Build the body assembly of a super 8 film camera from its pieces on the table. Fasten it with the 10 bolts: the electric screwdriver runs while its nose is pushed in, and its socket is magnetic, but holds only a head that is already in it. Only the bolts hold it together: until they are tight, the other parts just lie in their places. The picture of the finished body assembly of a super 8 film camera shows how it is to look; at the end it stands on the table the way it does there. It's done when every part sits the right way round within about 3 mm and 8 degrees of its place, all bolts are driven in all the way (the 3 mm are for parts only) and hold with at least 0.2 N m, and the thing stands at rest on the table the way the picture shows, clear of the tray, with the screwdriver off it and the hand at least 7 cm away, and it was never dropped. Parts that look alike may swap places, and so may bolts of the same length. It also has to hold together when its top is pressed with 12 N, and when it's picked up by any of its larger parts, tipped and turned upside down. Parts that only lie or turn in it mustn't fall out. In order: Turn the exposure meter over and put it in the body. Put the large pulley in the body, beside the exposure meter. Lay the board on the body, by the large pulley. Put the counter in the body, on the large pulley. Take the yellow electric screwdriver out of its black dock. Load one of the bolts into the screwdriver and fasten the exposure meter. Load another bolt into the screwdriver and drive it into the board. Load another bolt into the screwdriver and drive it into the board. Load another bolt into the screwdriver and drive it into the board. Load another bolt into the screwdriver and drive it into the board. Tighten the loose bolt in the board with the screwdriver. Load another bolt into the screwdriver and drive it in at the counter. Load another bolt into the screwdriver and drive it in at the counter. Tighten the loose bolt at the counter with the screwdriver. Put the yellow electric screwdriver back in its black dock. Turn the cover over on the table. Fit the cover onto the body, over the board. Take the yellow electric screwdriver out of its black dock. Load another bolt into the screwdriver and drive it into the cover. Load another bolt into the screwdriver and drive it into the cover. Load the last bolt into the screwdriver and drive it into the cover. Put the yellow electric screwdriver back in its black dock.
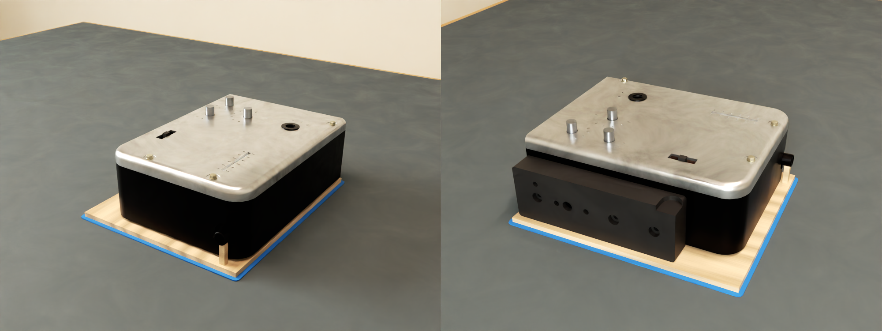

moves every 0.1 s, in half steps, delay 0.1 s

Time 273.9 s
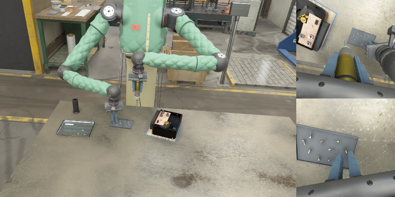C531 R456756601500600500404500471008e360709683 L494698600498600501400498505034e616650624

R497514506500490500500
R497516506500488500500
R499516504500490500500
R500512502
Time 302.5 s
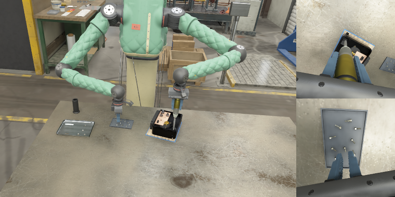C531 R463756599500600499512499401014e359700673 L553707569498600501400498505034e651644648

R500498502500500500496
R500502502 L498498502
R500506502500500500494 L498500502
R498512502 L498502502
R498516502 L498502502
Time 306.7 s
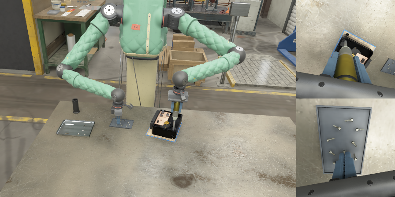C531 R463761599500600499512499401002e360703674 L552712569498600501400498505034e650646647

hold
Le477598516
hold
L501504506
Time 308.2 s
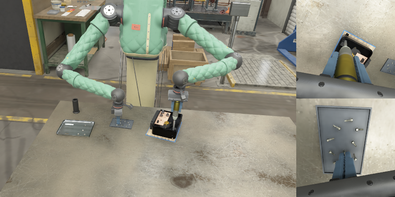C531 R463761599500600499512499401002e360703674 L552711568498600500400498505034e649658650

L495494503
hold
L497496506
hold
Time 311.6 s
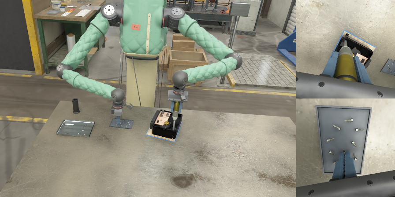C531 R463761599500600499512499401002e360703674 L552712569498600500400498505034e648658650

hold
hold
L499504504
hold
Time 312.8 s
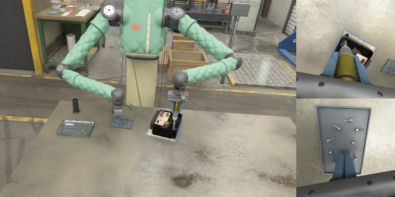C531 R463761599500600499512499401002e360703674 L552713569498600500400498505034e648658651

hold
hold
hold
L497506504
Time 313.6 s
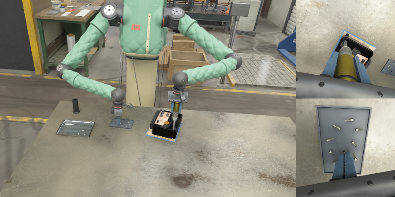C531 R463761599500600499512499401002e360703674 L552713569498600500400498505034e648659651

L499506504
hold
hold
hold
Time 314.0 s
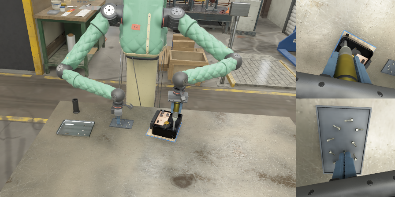C531 R463761599500600499512499401002e360703674 L552713569498600500400498505034e648659651

hold
L499506504
hold
hold
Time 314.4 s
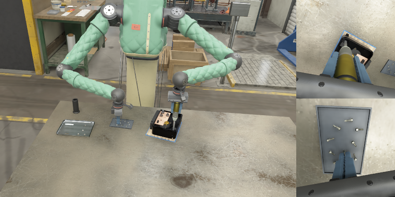C531 R463761599500600499512499401002e360703674 L552713569498600500400498505034e648659651

hold
hold
L497506504
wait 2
L499506504
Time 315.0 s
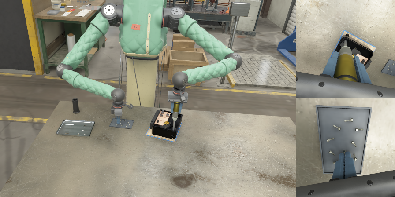C531 R463761599500600499512499401002e360703674 L552713569498600500400498505034e648659651

hold
Le460608520
L499504504
L501504504
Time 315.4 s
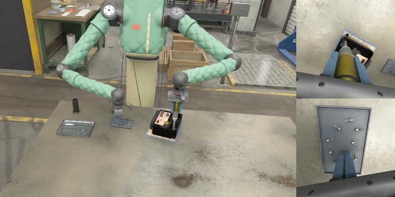C531 R463761599500600499512499401002e360703674 L552713568499600500400499506034e647664651

L501498504
L499492504
L500490502
L500490502
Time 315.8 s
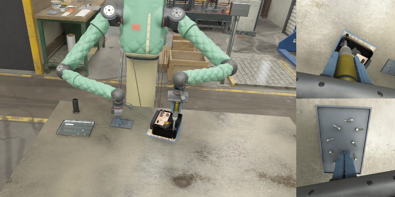C531 R463761599500600499512499401002e360703674 L552713569498600500400498505034e645671654

L499490504
hold
hold
L497490504
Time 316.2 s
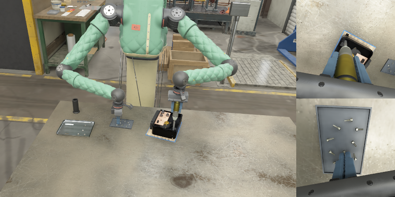C531 R463761599500600500512500401002e360703674 L552712569498600500400498505034e645671654

hold
hold
hold
hold
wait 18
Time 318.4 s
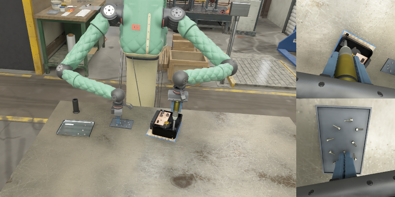C531 R463761599500600499512499401002e360703674 L552712569498600500400498505034e645671653

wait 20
R500496502
R500492502 L499490504
R502482500501500494500 L497482504
R508470501500500486500 L497472506
R516464503498502473500 L489466506
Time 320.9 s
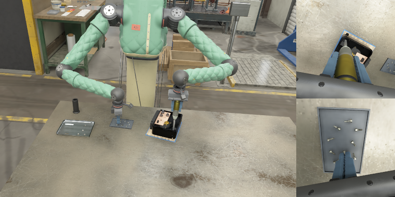C531 R464759599503600500512500401002e360703674 L552710569498600500400498505034e645670653

R524462502499506459500 L476464512
R528464501499508447500 L456466519
R533468499500508441500 L437472528
R535472500500506437500 L423478538
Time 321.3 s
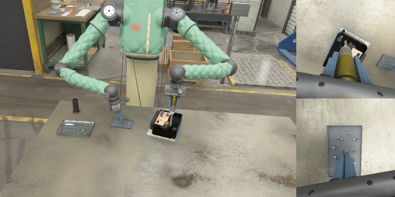C531 R469751599533594498507496400002e355704681 L546704572498600501400498505034e643670651

R536474500501506435500 L417486545e459500465
R538476502501508433500 L413490548e462482459
R538476504501508433500e524554565 L411490550
R536476504503506436500 L407490549e446496457
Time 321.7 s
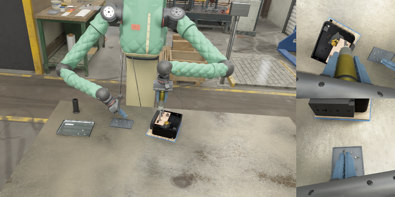C531 R477746599572569497500495400002e353710694 L528702581499600500400499505034e636669644

R532478503503504436500 L405486549e445482450
R530476501502504438500 L409482546e443482452
R530478503503504446500 L413486550e445476452
R534480504503504456500 L421490550e448478457
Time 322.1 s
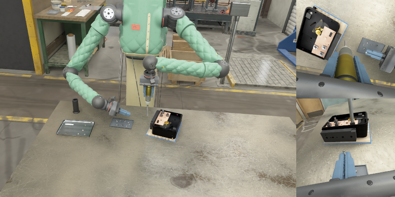C531 R483742599595531496496499400002e361722707 L508700591499600501400499505034e625667635

R534484502503502470500 L437492538
R532488501501500480500 L451494528
R522494502 L471494517
R514498502 L486494512
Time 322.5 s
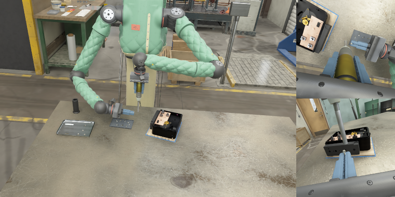C531 R490739599599512495495501400002e372731712 L495699598499600501400498505034e616665629

L497496508
hold
R502496502
hold
hold
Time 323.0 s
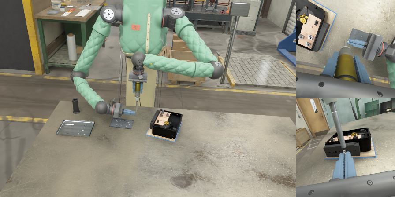C531 R491739599599512495495501400002e373732712 L494699599498600501400498505034e614665628

hold
hold
L500494502
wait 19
R502498502500500500509
R504500503
R508500501
R514500500
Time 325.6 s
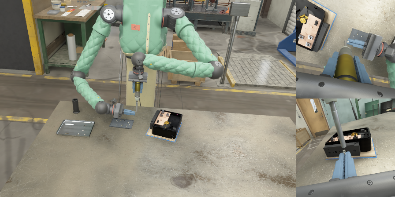C531 R491739599599512495495501400002e373732712 L494699599498600501400498505034e614665628

R516498501
R512496502
R508494501
R502492502
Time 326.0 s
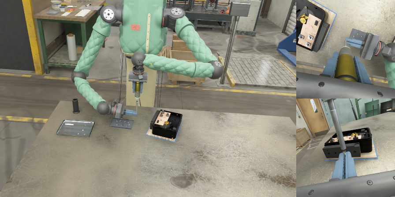C531 R494740599599512495495502400002e375732711 L494699599498600501400498505034e614665628

R500492502
R500492502
R500490502
R500490502
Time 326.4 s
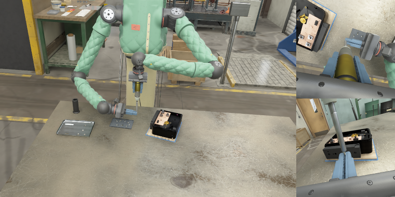C531 R494739599599512495495501400002e375732711 L494699599498600501400498505034e614665628

R502490500
R502492500500500498509
R502494502
hold
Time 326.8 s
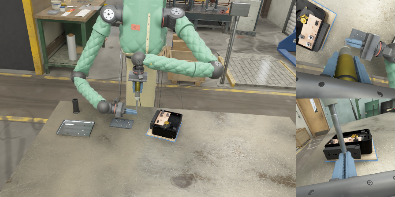C531 R494738599599512495495502400003e374732711 L494699599499600501400499505034e614665628

L502498502
hold
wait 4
R500494502498500500490
hold
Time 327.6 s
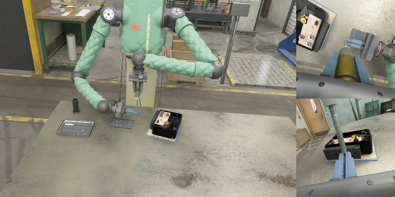C531 R494738599599512495495502400003e374732711 L494699599498600501400498505034e614665628

hold
R500492502
R500488502
R500486502
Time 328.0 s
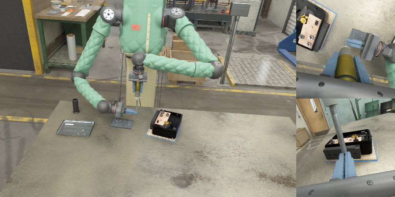C531 R494737599599512495495501400002e374732711 L494699599498600501400498505034e614665628

R500488502
R502490502
R502492502500500498500
hold
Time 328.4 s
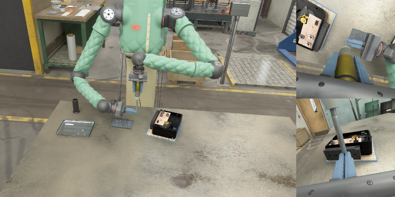C531 R494736599599512495494501400002e373731710 L494699599498600501400498505034e614665628

hold
hold
hold
hold
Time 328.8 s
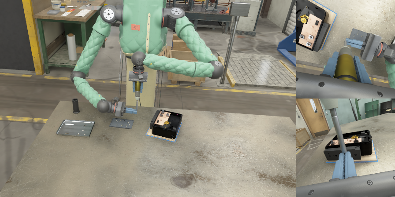C531 R494736599599512495494501400002e373731711 L494698599499600501400499505034e614665628

hold
hold
hold
R502494502500500500515
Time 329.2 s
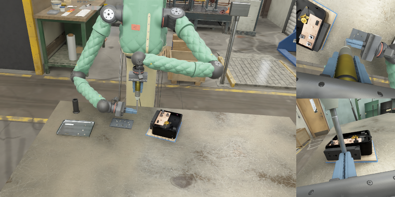C531 R494736599599512495494501400002e373731711 L494698599499600501400499505034e614665628

R502494502500500500512
hold
hold
R500500502
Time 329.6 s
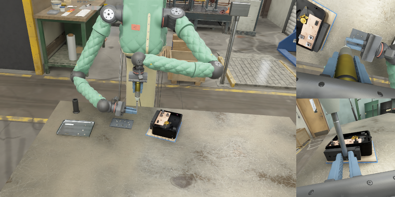C531 R494735599599512494494501400014e373731710 L494699599498600501400498505034e614665628

hold
hold
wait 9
R498498502 L504494501
R491500503 L510492500
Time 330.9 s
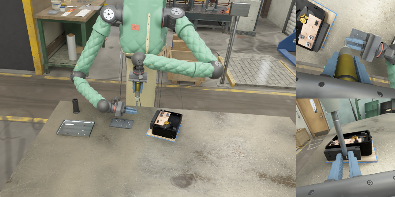C531 R494736599599512495494502400014e373731710 L494699599498600501400498505034e614665628

R483502503495498503500 L525492496
R477504504490498509500 L542490489
R475508504481496517500 L561490478
R477512506471492526500 L579492467e557478526
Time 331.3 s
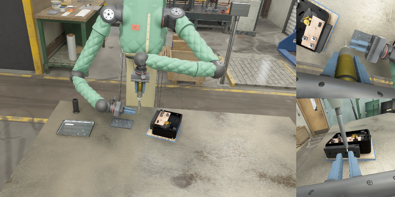C531 R490737599599514495495498400014e371730711 L499698597498600501400498505034e618664630

R481514507462486534500 L588496458
R485516508457484541500e468464462 L587500454
R489516506454480545500 L573510462
R487516506454476547500 L560518467
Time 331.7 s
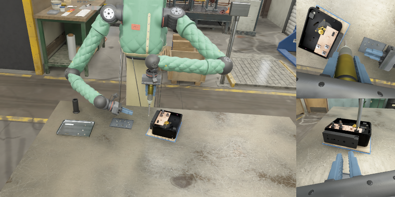C531 R486740600593536496507473404014e363724707 L516699589498600501400498506034e631660636

R487518506456470545500 L540522480
R485518508458468544500 L524520492
R485516508462464544500 L510514500
R483514507464462547500 L501508504
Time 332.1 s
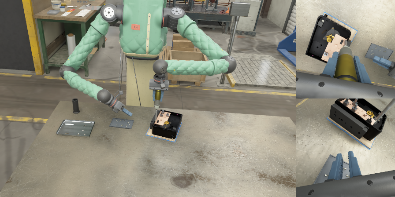C531 R484744601577563497538451422014e357715697 L525704584498600501400498505034e637660641

R485512506468458545500 L499502504
R485514508472456544500 L499498504
R485514508474454544500
R483514507478452545500e519472436
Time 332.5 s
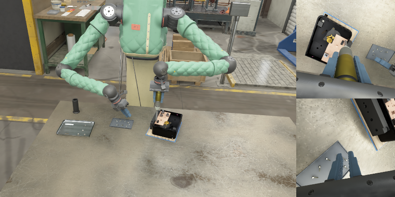C531 R481748602553584499573453451014e355707685 L526706584498600501400498505034e637661641

R483514507483450544500
R482516509486448544500
R483516507491452541500
R485514506494456536500
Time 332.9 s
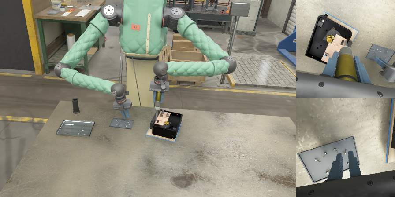C531 R477752604524597500596476488014e358700673 L526706584498600501400498505034e637661641

R489510506497466528500
R491506505499478520500
R495504503498488510500
R498500502499494504500
